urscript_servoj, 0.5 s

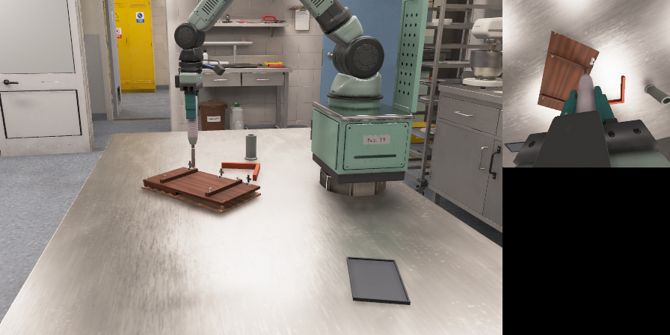R joints -1 36 -15 104 13 41 -8, 472 -117 212, 0 0 -100, -24 -97 0, 32. Camera 513 1210 443, -16 -94 -29, -99 16 0
servoj([-0.0181, 0.6285, -0.2654, 1.8234, 0.2331, 0.7176, -0.1338])
rq_move(169)

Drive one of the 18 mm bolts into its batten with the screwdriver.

servoj([-0.0122, 0.6364, -0.2616, 1.8246, 0.2364, 0.7087, -0.1398])
rq_move(255)
